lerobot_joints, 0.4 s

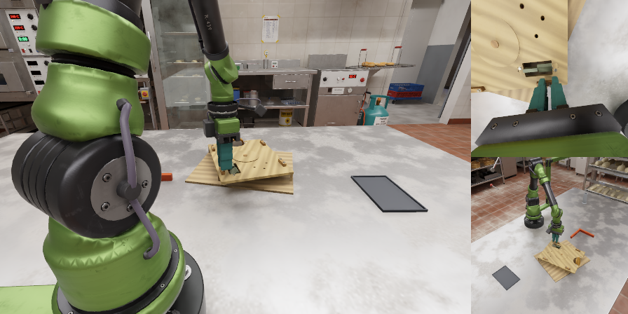R joints 31 18 14 123 -19 47 -132, 319 -109 65, 0 0 -100, -96 -29 0, 12. Camera -174 -122 314, 90 -2 -43, -3 -100 -1
{"j1.pos": 31.0, "j2.pos": 17.7, "j3.pos": 13.7, "j4.pos": 123.0, "j5.pos": -18.7, "j6.pos": 46.7, "j7.pos": -132.2, "grip.pos": 13}

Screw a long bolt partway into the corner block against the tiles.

{"j1.pos": 31.0, "j2.pos": 18.2, "j3.pos": 13.6, "j4.pos": 122.9, "j5.pos": -18.7, "j6.pos": 46.2, "j7.pos": -132.0, "grip.pos": 13}
